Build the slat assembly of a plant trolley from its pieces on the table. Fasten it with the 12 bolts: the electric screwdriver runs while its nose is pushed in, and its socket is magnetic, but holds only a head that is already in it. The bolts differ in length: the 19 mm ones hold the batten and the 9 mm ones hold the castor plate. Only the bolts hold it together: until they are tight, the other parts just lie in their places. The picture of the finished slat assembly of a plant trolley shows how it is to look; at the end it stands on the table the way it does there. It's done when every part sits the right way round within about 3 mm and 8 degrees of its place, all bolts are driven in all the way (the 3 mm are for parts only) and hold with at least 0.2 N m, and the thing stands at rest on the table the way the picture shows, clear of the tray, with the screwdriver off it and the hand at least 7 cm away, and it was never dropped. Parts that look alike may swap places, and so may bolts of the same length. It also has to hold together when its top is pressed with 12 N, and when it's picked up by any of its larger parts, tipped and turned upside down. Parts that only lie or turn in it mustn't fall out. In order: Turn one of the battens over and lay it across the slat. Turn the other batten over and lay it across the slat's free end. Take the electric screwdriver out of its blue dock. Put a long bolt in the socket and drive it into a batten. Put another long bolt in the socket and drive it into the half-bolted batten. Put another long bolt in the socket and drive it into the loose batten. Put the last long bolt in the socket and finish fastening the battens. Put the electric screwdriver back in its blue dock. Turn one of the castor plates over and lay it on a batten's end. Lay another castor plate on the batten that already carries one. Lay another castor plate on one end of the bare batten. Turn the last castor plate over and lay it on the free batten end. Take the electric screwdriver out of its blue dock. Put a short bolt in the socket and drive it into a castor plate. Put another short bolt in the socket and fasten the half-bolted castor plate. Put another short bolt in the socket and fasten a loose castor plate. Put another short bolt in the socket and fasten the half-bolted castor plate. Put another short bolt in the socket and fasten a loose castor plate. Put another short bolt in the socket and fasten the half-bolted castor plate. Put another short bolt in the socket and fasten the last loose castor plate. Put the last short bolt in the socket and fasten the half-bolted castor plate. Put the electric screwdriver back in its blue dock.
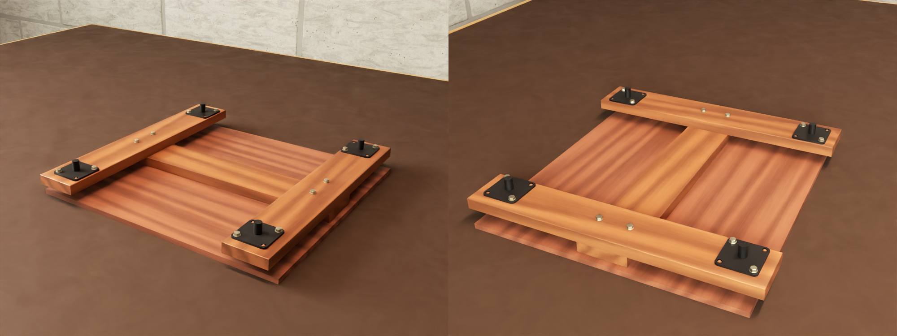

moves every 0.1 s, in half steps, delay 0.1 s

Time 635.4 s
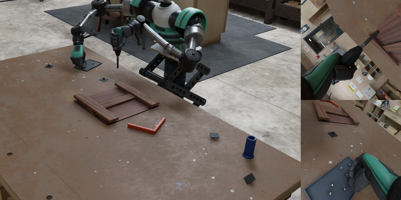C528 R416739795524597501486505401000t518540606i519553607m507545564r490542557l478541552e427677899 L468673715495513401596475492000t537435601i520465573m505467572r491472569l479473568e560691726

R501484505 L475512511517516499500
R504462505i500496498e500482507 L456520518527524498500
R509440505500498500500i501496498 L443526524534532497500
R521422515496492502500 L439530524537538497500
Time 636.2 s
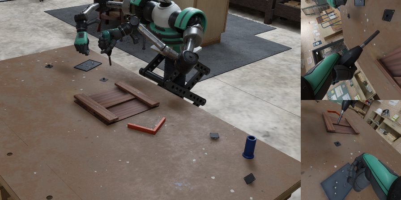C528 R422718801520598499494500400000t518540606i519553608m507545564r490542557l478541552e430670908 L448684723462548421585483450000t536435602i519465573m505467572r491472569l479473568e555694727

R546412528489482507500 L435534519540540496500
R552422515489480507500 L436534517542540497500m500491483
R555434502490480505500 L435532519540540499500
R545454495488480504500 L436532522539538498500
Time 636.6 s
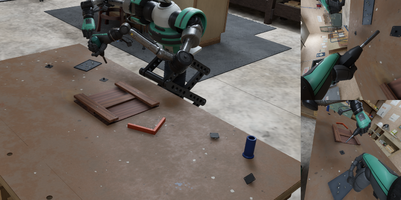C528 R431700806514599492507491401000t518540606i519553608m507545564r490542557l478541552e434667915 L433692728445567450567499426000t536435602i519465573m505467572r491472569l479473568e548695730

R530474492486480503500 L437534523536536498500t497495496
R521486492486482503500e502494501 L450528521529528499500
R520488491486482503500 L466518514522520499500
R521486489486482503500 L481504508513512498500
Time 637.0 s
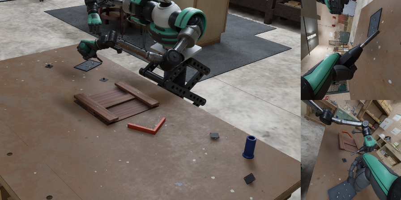C528 R438693804513598486521483404000t518540606i519553608m507545564r490542557l478541552e434666916 L420700733438576482547518414000t536435601i519465573m505467572r491472569l479473568e535695736

R522490487486482503500 L496502502
R521490485486482503500 Ll500488479
R522492483486480503500 Lt498495498
R523494481485482502500
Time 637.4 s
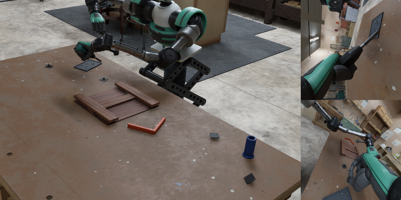C528 R442691802512597479533476409000t518540606i519553608m507545564r490542557l478541552e434666915 L417702735437577490542523412000t536434601i519465573m505467572r491472569l479473568e531694738

R524496479484482504500
R525498478485482505500
R525500478486482503500 Ll499489479
R525500478486482503500 Lt497495497
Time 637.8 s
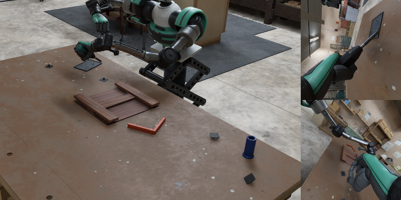C528 R447690796513594469547467418000t518540606i519553608m507545564r490542557l478541552e432668912 L417701735437577490542523412000t537435602i519465573m505467572r491472569l479472568e531694738

R523500477486482503500
R523500474486482503500e488504477
R523502474486482503500
R519502476484482504500
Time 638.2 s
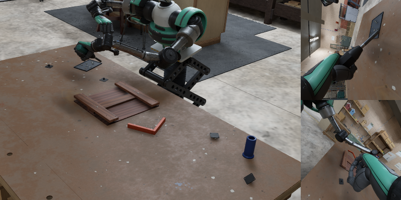C528 R452690791515591462558461429000t518540606i519553608m507545564r490542557l478541552e430669907 L417702735437577489542523412000t537435602i519465573m505467572r491472569l479473568e531694738

R520502479484480504500 Li503492480
R517506483485482505500 Lr499486479
R516508481486482503500
R513510482486482503500 Ll499489479
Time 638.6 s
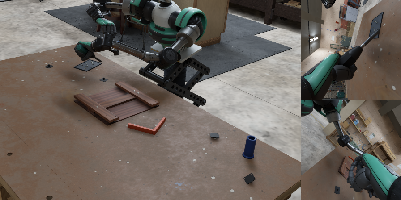C528 R456691786518587454569456442000t518540606i519553608m507545564r490542557l478541552e428672902 L417701734437577489542523412000t537435602i520465572m505467572r491472569l479473568e531694738

R511510481486482503500
R509516477486482503500
R505524473486482503500 Li502492481
R500536469485482502500t501503499
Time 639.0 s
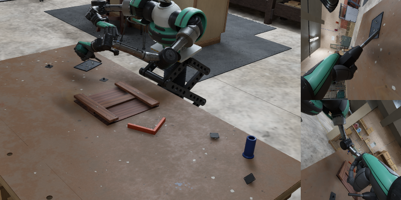C528 R459693781522583449576452457000t518540606i519553608m507545564r490542557l478541552e427676896 L417702735437577489542523412000t537435602i520465572m506467572r492472569l479473568e531694738

R493546468486482501500e497534458
R485558467487482499500
R475564468486482501500
R467568469486482501500
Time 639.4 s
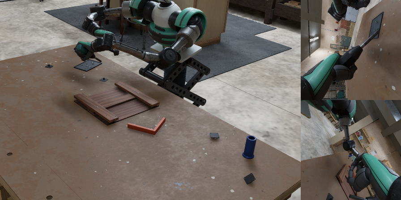C528 R457703774529577444582449473000t518540606i519553608m507545564r490542557l478541552e426684888 L418702735437577489542523412000t537435602i520465572m506467572r492472569l479473568e531695738

R466566468486482501500e509536442
R470554468488484500500
R474536470491488499500
R475510471496494500500
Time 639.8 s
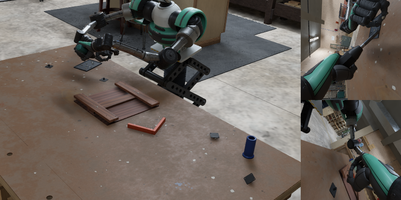C528 R451716767537571441584447489000t518540606i519553608m507545564r490542557l478541552e428692876 L417701734437577489542523412000t537435602i520465572m506467572r492472569l479473568e531694738

R478490475e505506464
R486484485
hold
R499494502
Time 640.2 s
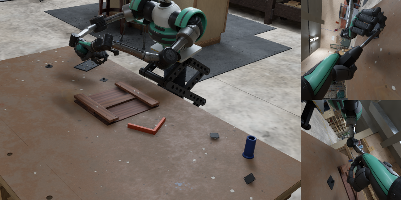C528 R446716762540570440584446492000t518540606i519553608m507545564r490542557l478541552e430694868 L417702734437577489542523412000t537435602i520465572m506467572r492472569l479473568e531694738

Li501492480
Ri500496497 Lr498487480
hold
Ri501496497
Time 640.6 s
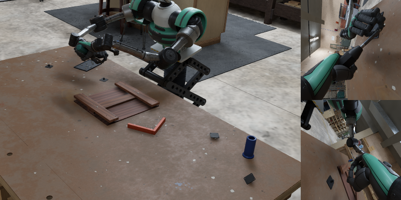C528 R446716762539570440584446492000t518540606i519553608m507545564r490542557l478541552e429693868 L417702735437577489542523412000t537435602i519465572m505467572r491472569l479473568e531694738

hold
hold
hold
hold
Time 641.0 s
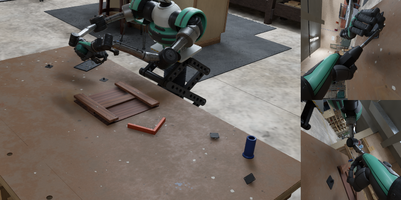C528 R446716762539570440584446492000t518540606i519553608m507545564r490542557l478541552e429693869 L417702734437577489542523412000t537435602i519465572m505467572r491472569l479473568e531694738

hold
hold
hold
Li502492481
hold
hold
hold
Rt500502499
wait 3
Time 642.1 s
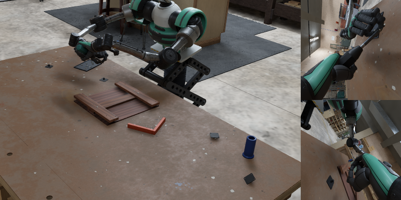C528 R446716762539570440584446492000t518540606i519553608m507545564r490542557l478541552e429693869 L417702734437577489542523412000t537435602i520465573m505467572r491472569l479473568e531694738

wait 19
Li503493480
R502500501499500502500
R503500502501504505500
R505500503505510510500
R505498503509512512500
R503498502511512513500
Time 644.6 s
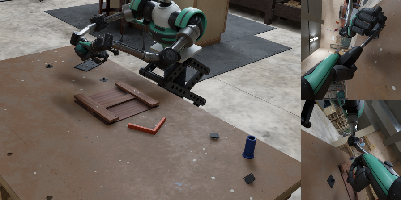C528 R446716762533573440586451487000t518540606i519553608m507545564r490542557l478541552e429693870 L417702734437577490542523412000t537435602i520465572m505467572r491472569l479473568e531694738

R502498501511512513500 Li502492480r499486479
R500496500508514514500
R500496500508514514500
R500496500508512514500
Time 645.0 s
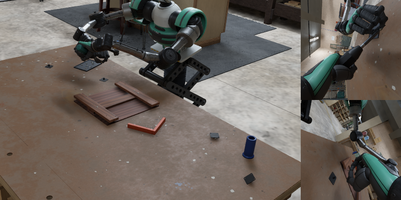C528 R446716762520580443589461476000t518540606i519553608m507545564r490542557l478541552e427689874 L417702734437577490542523412000t537435602i520465572m505467572r492472569l479473568e531694738

R502496501509512512500
R503498502509512512500
R503498502508512514500i501495497
R503498502508512514500 Ll499488480
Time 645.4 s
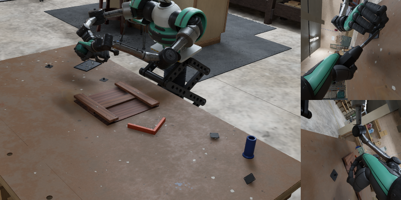C528 R446716762507585448589471466000t518540606i519553608m507545564r490542557l478541552e426685876 L417702734437577489542523412000t537435602i520465572m505467572r492472569l479473568e531694738

R502498501507508509500
hold
hold
hold
hold
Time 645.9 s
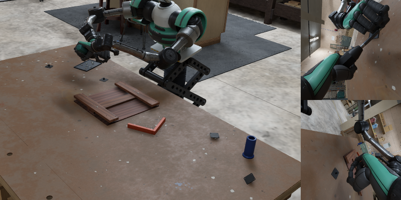C528 R445716763500587450589477460000t518540606i519553608m507545564r490542557l478541552e425682876 L417702734437577489542523412000t537435602i520465572m505467572r492472569l479472568e531694738

hold
Li501492481
hold
hold
hold
Lr498487479l499489479
hold
hold
hold
hold
Li502493480
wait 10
R501496498
R499496497501502503500
R499494495
R500494496501502503500
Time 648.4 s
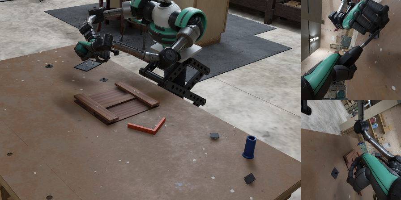C528 R445716762500587451589478460000t518540606i519552608m507545564r490542557l478541552e425682876 L417702735437577489542523412000t537435602i519465572m505467572r491472569l479472568e531694738

hold
hold
hold
hold
Lr499486480
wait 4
R500498500 Li502492481
R499496497
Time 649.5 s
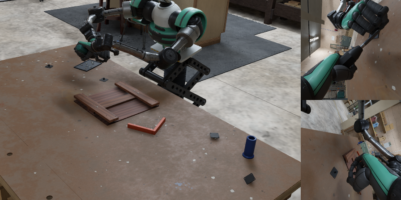C528 R445716762498587451589479459000t518540606i519552608m507545564r490542557l478541552e425681875 L417702734437577489542523412000t537435602i519465572m505467572r492472569l479472568e531694738

R500496496
R499496497498496496500
R498496499498498496500
R500496500502506504500t499502499
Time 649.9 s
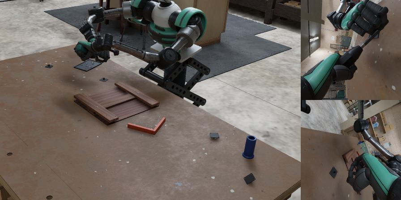C528 R445715761500587450589478460000t518540606i519552608m507545564r490542557l478541552e425682875 L418701734437577489542523412000t537435602i520465573m505467572r492472569l479472568e531694738

R501496498507510509500
R503496499508506502500
R502498501508500495500
Re499494495
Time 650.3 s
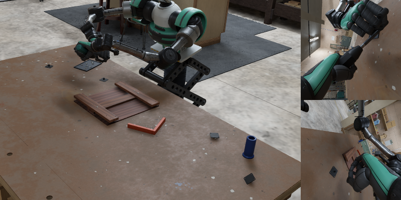C528 R445715761495588453588481456000t518540606i519552608m507545564r490542557l478541552e425680874 L417701734437577490542523412000t537435602i520465573m505467572r492472569l479472568e531694738

R501500503 Ll499489478
R502500504 L502496501498500499500
R504502505 Lt498495497
R506504506 Lr498487480
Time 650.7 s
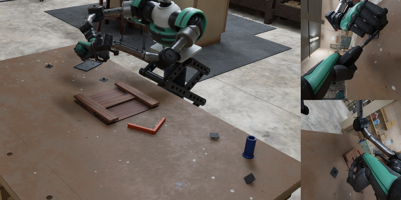C528 R445715761498589455588480456000t518540606i519552608m507545564r490542557l478541552e425679874 L417702735437577489542522412000t537435602i520465573m505467572r492472569l479473568e531694738

R504504505
R504502505
hold
R503500502
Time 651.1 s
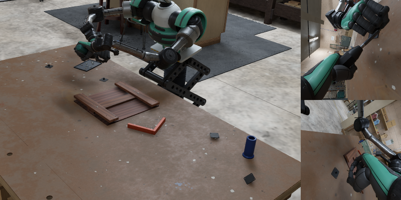C528 R445716762498589455588480456000t518540606i519552608m507545564r490542557l478541552e425680875 L417702734437577489542522412000t537435601i520465573m505467572r491472569l479473568e531694738

hold
hold
hold
Lm500491482
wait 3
Lt497495497
hold
Rt501503499
hold
hold
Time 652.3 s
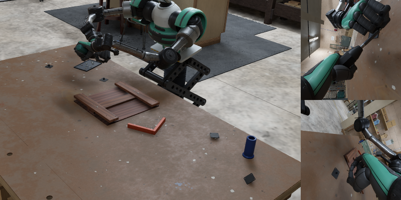C528 R446716762498589455588480456000t518540606i519552608m507545564r490542557l478541552e425680875 L417702734437577489542522412000t537435601i520465573m506467572r491472569l479473568e531694738

Rt500503499
hold
Ll500488479
hold
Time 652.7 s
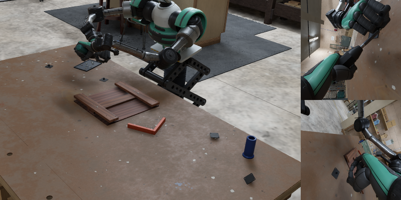C528 R446716762498589455588480456000t518540606i519552608m507545564r490542557l478541552e425680875 L417702734437577489542522412000t537435601i520465573m506467572r491472569l479472568e531694738

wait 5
Lm500491483l499489479
hold
hold
hold
hold
Ll499489479
hold
hold
R500498500501502503500 Lt497495498
R498498499502506504500
R498496499504506505500
R498496499503506507500
R500496500501504505500
